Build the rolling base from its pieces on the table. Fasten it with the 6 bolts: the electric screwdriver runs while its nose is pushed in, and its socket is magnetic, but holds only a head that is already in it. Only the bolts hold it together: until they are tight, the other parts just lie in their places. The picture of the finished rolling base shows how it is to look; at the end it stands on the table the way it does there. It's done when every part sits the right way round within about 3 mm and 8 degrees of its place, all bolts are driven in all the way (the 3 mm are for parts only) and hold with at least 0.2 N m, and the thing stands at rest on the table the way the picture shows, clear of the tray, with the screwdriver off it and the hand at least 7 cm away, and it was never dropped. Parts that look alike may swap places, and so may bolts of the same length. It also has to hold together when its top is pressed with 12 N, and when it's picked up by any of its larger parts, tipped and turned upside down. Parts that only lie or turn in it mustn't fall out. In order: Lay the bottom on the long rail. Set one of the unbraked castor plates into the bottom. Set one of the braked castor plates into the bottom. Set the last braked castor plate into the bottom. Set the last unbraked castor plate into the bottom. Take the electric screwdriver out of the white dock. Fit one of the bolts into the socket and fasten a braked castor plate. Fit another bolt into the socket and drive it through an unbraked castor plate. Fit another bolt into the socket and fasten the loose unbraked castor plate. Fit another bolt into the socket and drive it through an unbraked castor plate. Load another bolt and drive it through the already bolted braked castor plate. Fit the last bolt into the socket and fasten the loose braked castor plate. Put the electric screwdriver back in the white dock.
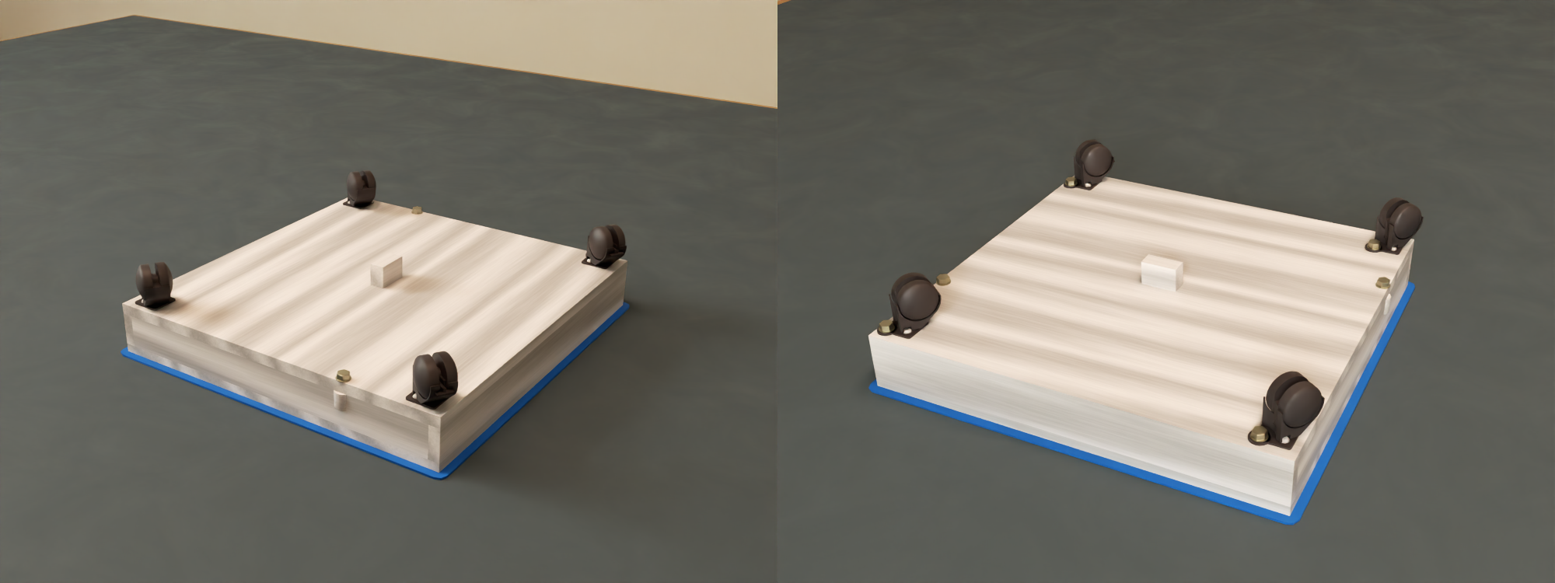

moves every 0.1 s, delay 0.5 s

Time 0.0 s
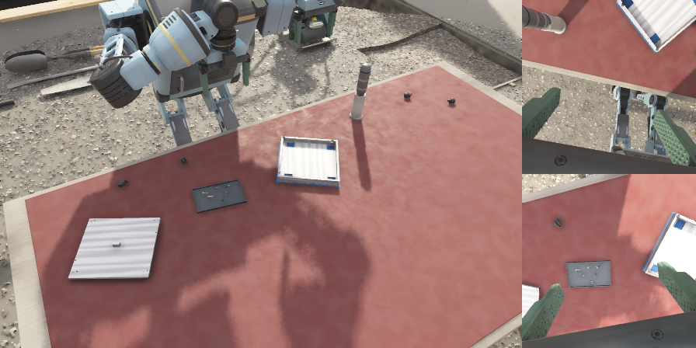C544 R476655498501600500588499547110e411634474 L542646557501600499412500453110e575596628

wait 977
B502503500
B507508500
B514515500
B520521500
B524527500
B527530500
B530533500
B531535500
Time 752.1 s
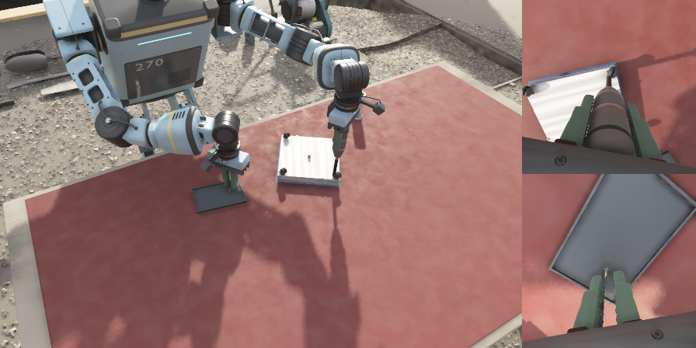C544 R478721470501600500410501543013e401673480 L557686477501600499446500416036e534648549

hold
hold
hold
hold
hold
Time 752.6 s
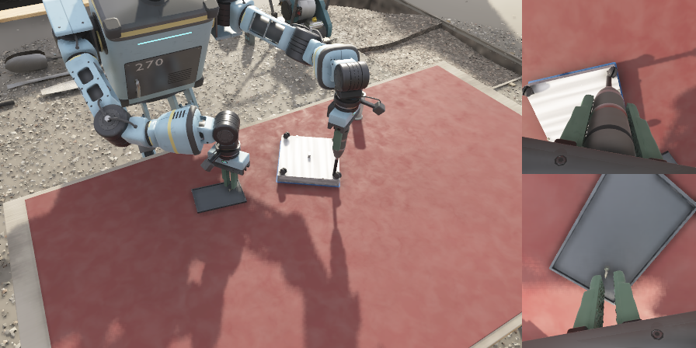C544 R478721470501600500410501543013e401672479 L557686477501600499446500416036e534648549

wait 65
R501501500500502500503
R501501500500508500500
R502501500500513500496
R502502499500516500500
R502502499500517501500
R502502499500516501500
R503501499500514500500
R502502499500508500500
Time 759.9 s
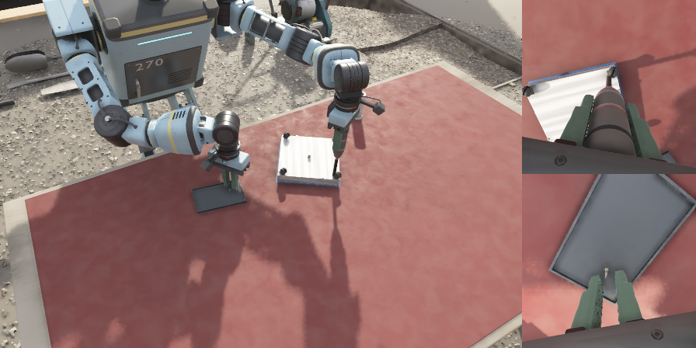C544 R478721470501600500412501548016e401672480 L557686477501600499446500416036e534648549

R501503500
R500505500
R500505499
R500504499
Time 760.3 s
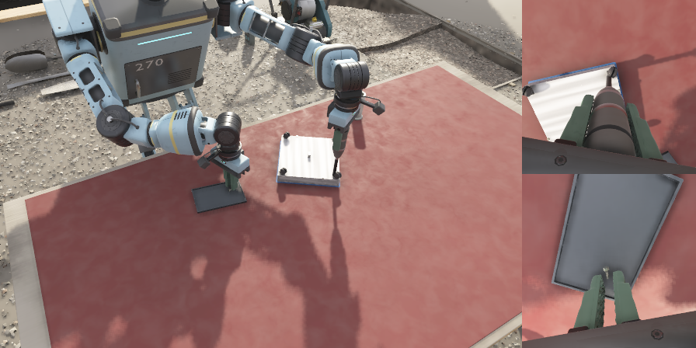C544 R479722470500600500426500567012e402673481 L557686477501600499446500416036e534648549

R500504500
R500504500
R500503499
R500500500
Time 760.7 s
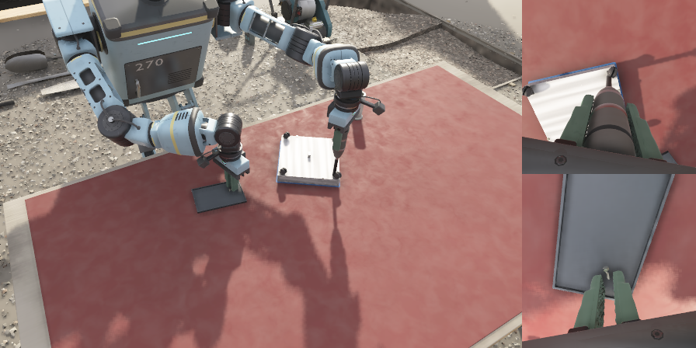C544 R479723470500600500431500573012e403673481 L557686477501600499446500416036e534648549

hold
R501501499
R501501499
hold
